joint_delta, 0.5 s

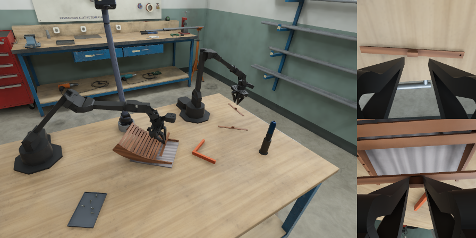R joints 69 44 51 -9 61 21, 315 108 85, 27 32 -91, -77 64 -1, 17. L joints -79 3 120 0 57 3, 123 791 59, 0 1 -100, -99 14 0, 32. Camera 1048 -253 751, -72 43 -54, 49 87 4

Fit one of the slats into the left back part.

R500508528497467509490
